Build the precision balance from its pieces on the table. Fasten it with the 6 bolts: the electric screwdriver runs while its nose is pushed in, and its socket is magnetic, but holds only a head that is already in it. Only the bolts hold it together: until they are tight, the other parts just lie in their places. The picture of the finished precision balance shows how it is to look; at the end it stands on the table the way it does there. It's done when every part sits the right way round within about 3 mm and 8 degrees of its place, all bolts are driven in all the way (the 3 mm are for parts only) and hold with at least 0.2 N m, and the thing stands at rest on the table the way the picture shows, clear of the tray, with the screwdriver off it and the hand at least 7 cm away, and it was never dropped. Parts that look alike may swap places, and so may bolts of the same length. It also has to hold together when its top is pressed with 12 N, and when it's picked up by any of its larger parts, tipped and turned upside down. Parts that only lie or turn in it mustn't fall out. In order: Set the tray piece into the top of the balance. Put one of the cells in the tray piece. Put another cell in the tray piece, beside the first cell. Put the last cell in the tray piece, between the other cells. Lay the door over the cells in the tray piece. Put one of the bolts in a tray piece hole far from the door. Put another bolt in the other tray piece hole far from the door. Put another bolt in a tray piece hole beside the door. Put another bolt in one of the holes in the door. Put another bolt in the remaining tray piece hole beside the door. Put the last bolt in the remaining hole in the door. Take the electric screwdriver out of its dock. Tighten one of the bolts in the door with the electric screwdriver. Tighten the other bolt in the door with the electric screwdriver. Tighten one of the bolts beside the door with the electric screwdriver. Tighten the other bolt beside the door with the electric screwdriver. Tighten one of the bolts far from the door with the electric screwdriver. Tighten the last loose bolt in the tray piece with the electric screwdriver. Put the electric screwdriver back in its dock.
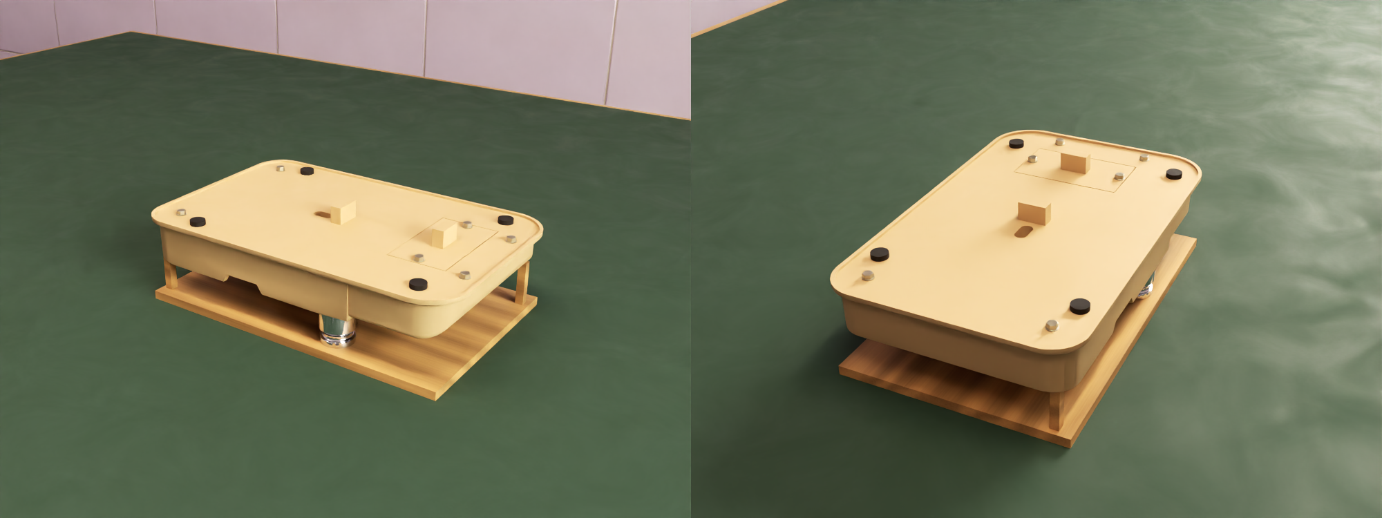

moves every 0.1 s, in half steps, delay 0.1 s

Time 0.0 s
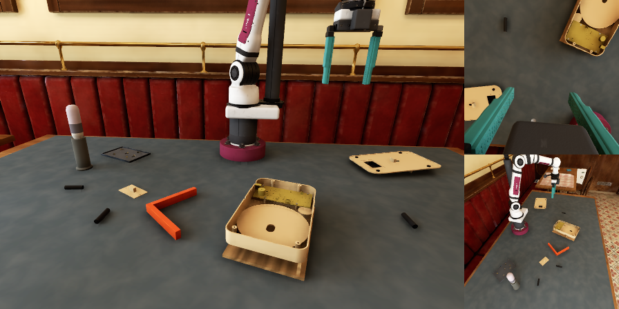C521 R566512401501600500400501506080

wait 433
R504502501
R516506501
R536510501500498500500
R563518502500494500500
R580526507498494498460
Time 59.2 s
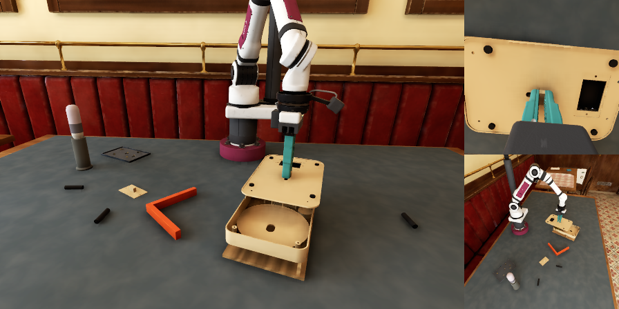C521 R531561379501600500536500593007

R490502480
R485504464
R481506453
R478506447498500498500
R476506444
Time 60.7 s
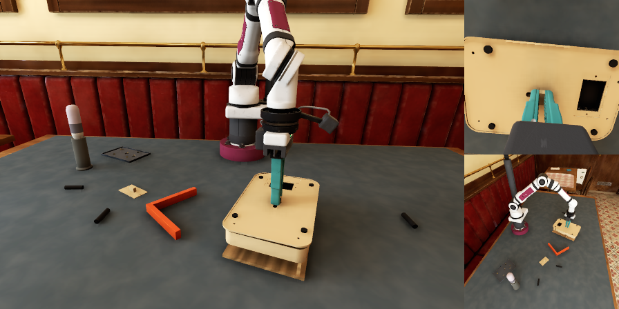C521 R523566360503600501536498593007

hold
R502502498
R501500496
R501500496
R501500496
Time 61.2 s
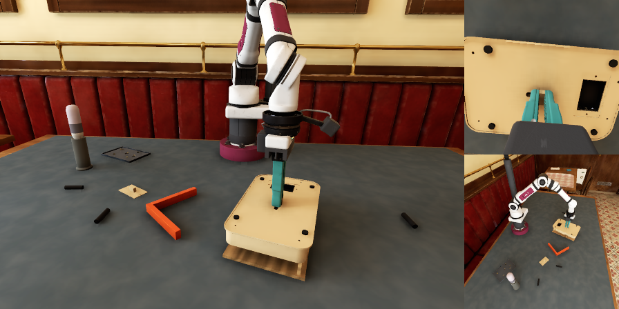C521 R523567360503600501536498593007

R501500496498500500500
R501502496
R500500498498500500500
R498500500
R498500502
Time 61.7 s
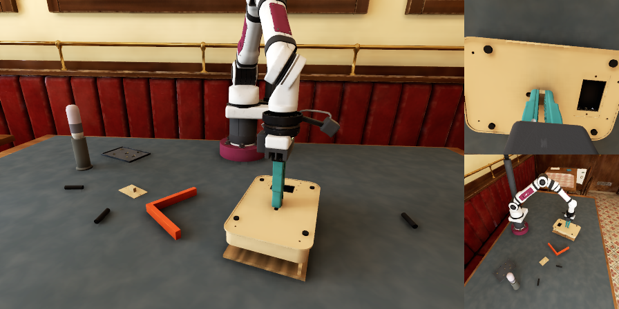C521 R523567360503600500536499593007

R495500503
R495502503500500502500
R498502502501500504500
R500502502501500504500
R502500500
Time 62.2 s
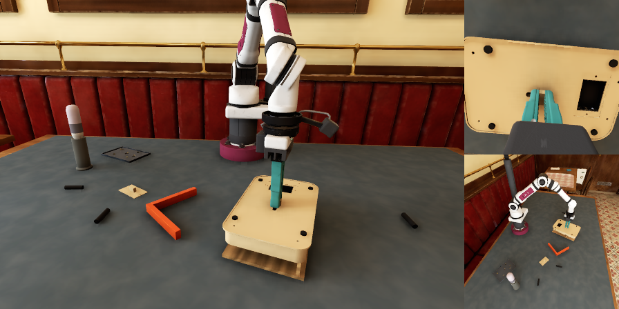C521 R523567360501600500536500593007

R504500501
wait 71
R500500500
hold
hold
hold
hold
hold
hold
hold
hold
hold
hold
hold
hold
hold
hold
hold
hold
hold
hold
hold
R500500500500500500515
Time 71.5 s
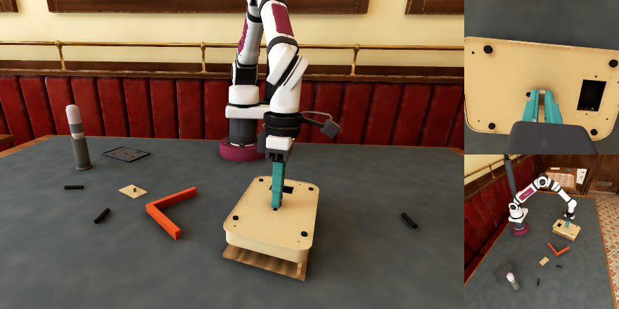C521 R523567360501600500536500593007

R500500500500500500513
hold
hold
R500494500
R500482500
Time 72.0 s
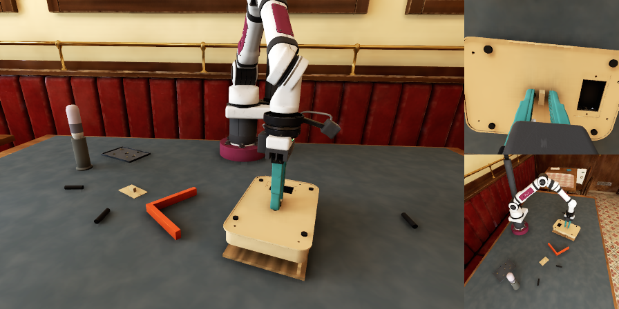C521 R523567360501600500536500593020

R496470499500502500500
R489460496500506498500
R469464492498516498500
R439478488496526497500
R415488487497536495500
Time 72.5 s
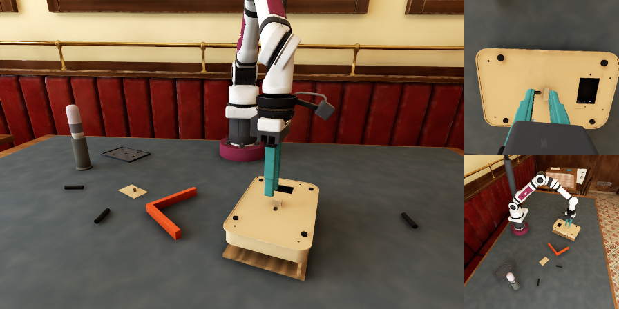C521 R516559359503600498546501589020

R404494489495540495500
R400498493495542495500
R398502499495542495500
R397506504494542497500
R395512506492542498500
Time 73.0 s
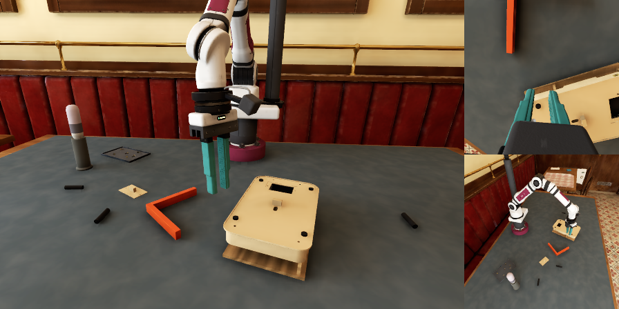C521 R489558357507599492577500564020

R395516508492542498500
R398516513494542499500
R400516519494542499500
R399516525494540499500
R401520530494540499500
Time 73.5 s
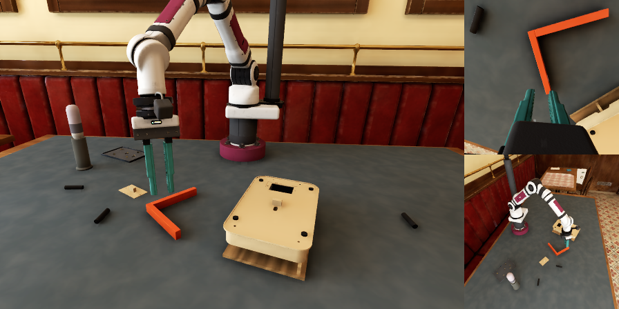C521 R461562362505598483595500531020

R402524534494540499500
R403528538494538501500
R408530541494538501500
R421534542496536501500
R435540540496530501500
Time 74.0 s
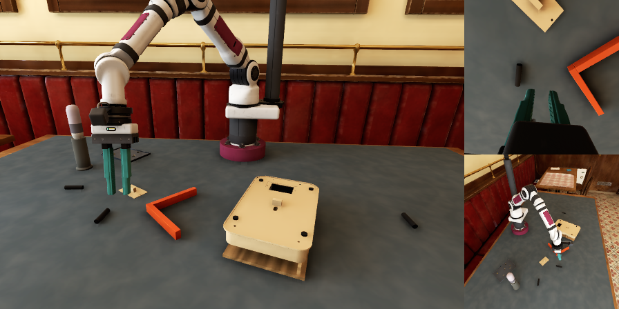C521 R436570372500597477600499495020

R455542530498522502500
R476536518500512502500
R491524506
R498512502
hold
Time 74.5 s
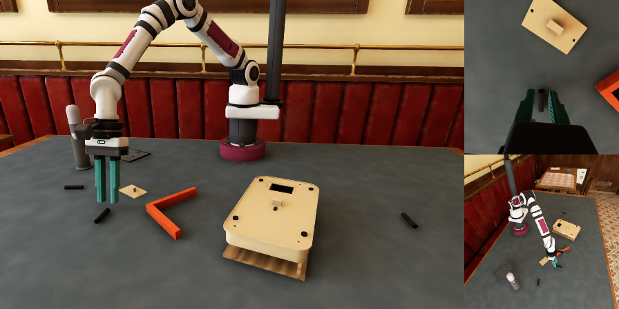C521 R430578377497597476599499485020

hold
hold
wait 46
R499502494504498499500
R498504487511496498500
R498506479521494498500
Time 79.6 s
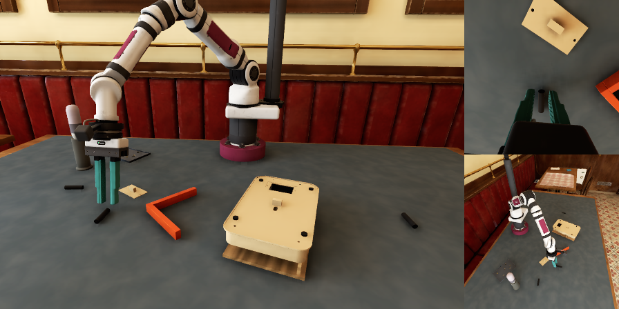C521 R430578376498598478599499486020

R497508475529494498500
R497512475527496499500
R498516481518496500500
R500516490510496500500
R501514494
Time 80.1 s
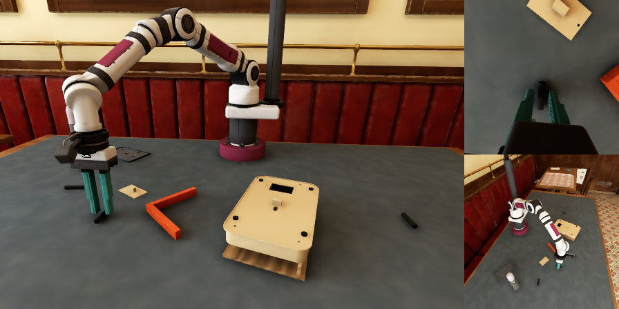C521 R429581370501600499600499491020

hold
hold
R500500500
hold
hold
R500500500500500500480
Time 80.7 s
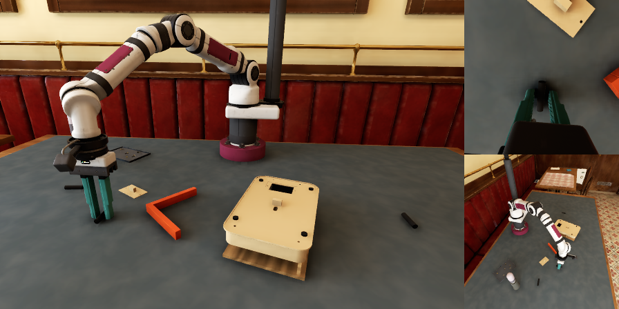C521 R429582370500600500600500491020

hold
hold
hold
hold
hold
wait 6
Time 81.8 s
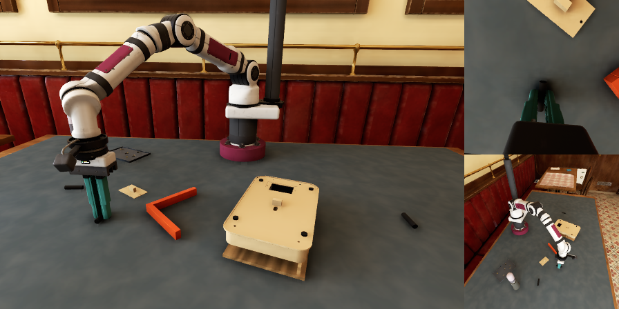C521 R429582370500600500600500491009

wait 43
R500490498
R500476498
R511462494500496498500
R526450491503490496500
R552452486503482493500
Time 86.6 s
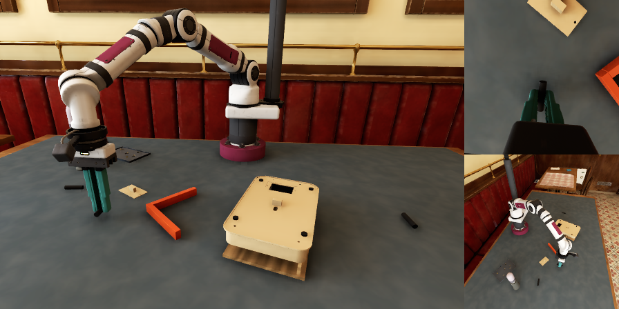C521 R432575368501600500600499495009

R577460480506474491500
R592468479506470491500
R597472482506466489500
R600472487507464487500
R602474491509464487500
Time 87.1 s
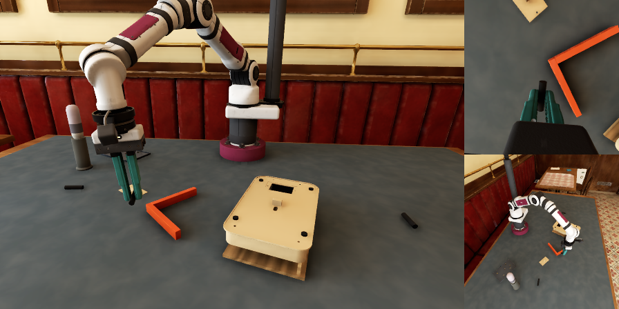C521 R456565363508599506597491523009

R603476496509464487500
R606476500509464487500
R607478505509464487500
R608478509509462487500
R609482517509462485500
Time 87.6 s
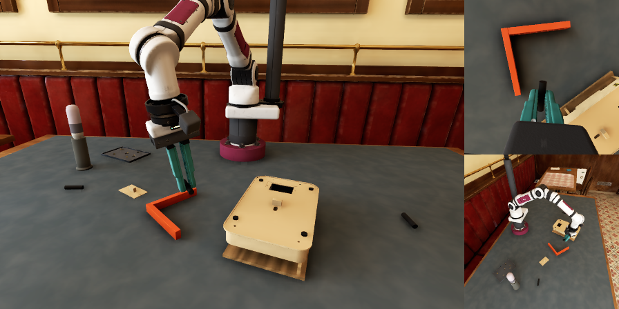C521 R484559364513598517582480553009

R607486525509462485500
R606494531509462485500
R605498535509462485500
R604498541509460485500
R603498545511460486500
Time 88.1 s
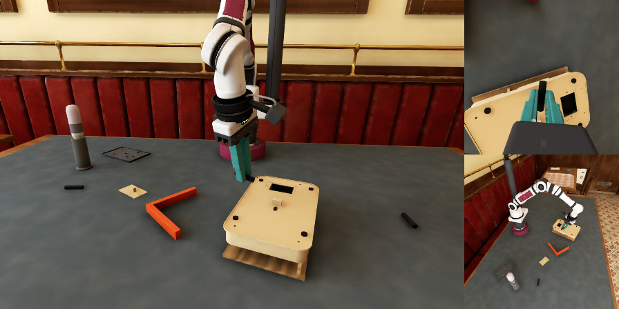C521 R513557372516594529555467577009

R593508545511464486500
R577520542509470487500
R551526530506480491500
R526528515503490494500
R507520503
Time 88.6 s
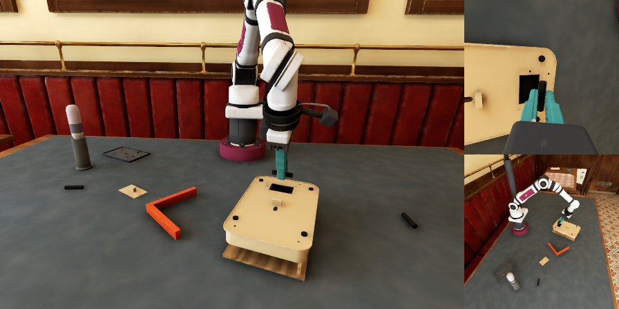C521 R530562381516591539533458585009

R502508500
R500500500500500500500
R500500500
hold
hold
hold
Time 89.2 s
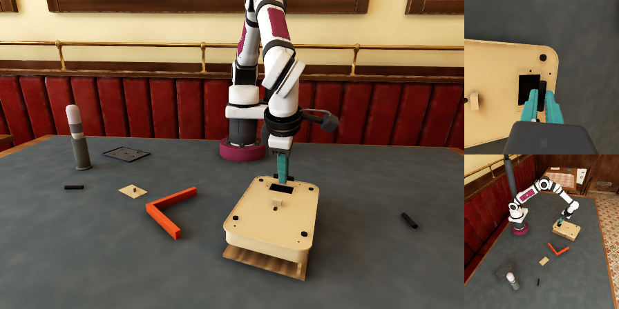C521 R530563381516591539532458585009

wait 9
R500508500
R500516500
R500520500
R500518498
R500514500
R500510500
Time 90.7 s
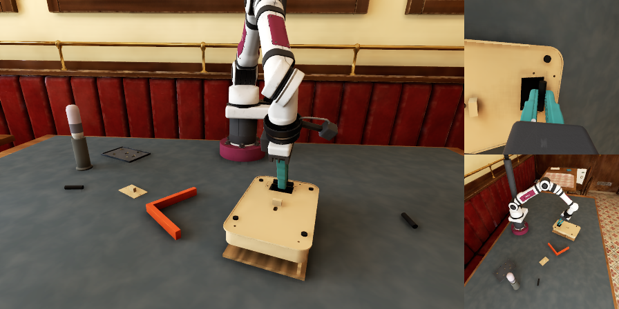C521 R530567381516591539532458585009

hold
R500502500500500500514
R500500500500500500507
hold
hold
hold
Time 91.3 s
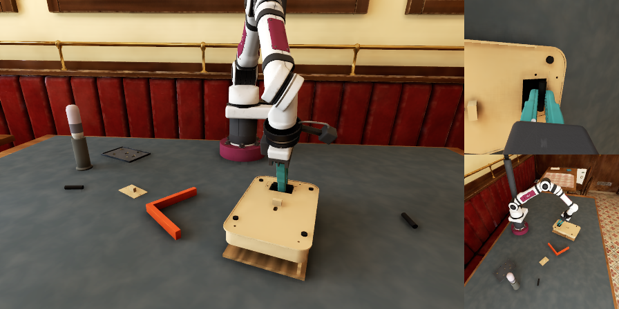C521 R530568381516591539532458585009

hold
hold
hold
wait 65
R500490500
R498476502
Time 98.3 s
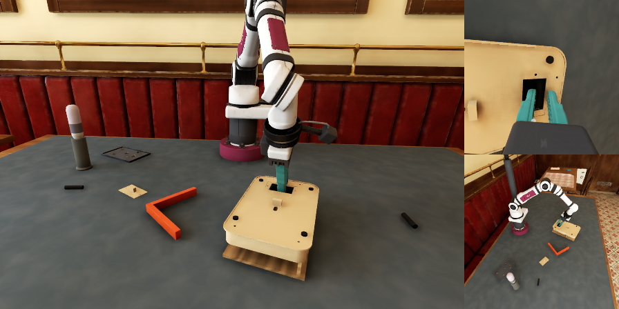C521 R530568381516591539532458585016

R502466500496486497500
R509462498493470493500
R513468494490454488500
R518478493489442486500
R520488492489436486500
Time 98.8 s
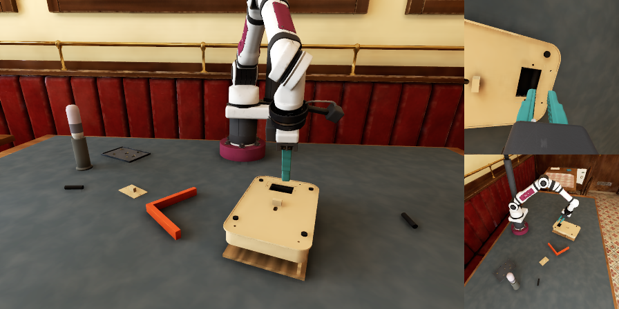C521 R532559380512592537506462592016

R520494490489436486503
R520498490489434486500
R522502490491434486500
R522504492491434486500
R522504492491434486500
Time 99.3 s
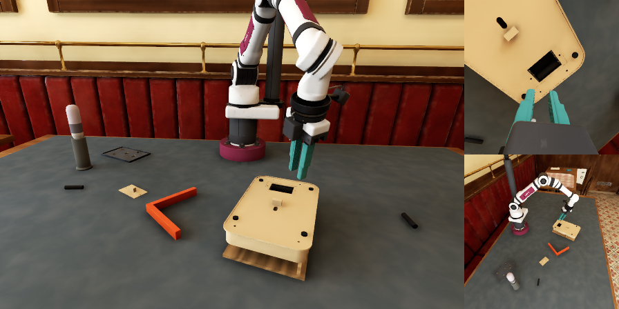C521 R538558377503595531446475580019

R524504490492434488500
R527504489492434488500
R527504489492436488500
R526504491494434491500
R526504493494434491500
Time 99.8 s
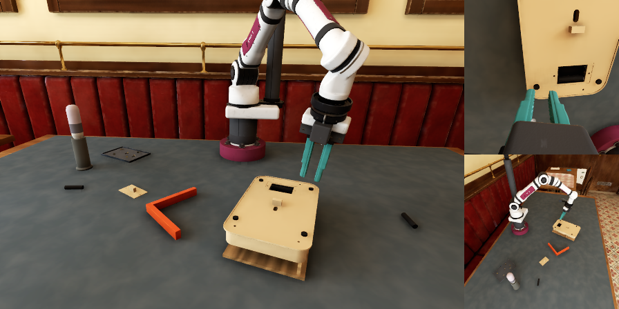C521 R545560375496597523407488534019

R528504493494434491500
R530504494496434491500
R532506494495432493500
R532506494495432493500
R530506494497432493500
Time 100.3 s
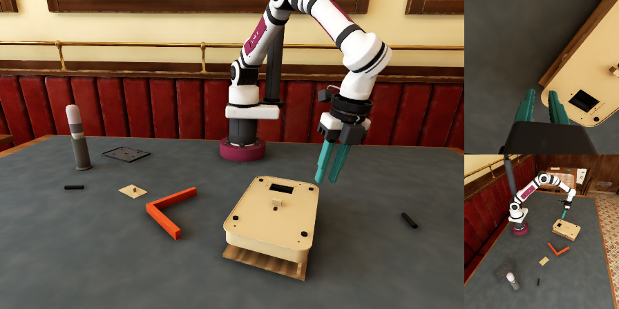C521 R553561373491599514404496472019

R529504496497434495500
R531504496497434495500
R533504496497432495500
R533504496497432495500
R533504496496432497500
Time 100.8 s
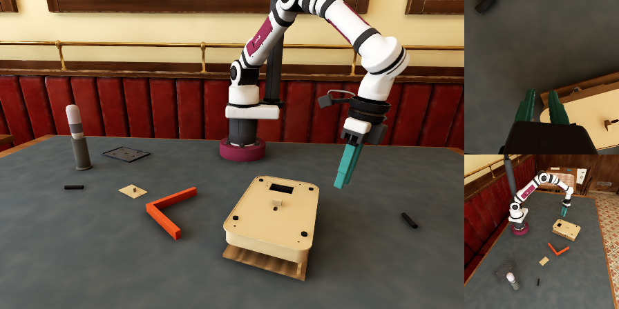C521 R562562372489599505440498420019

R537504497496432499500
R537506497496432499500
R537506499498432500500
R536506501498434500500
R538508501496434501500
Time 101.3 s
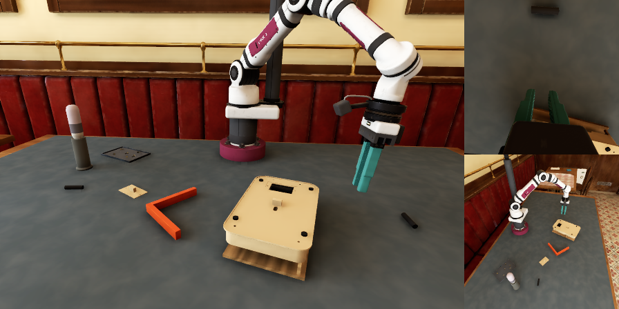C521 R571564372490599496500496400019

R540508502496432501500
R540508502497432504500
R538508503497434504500
R540510504495434503500
R542512506495432505500
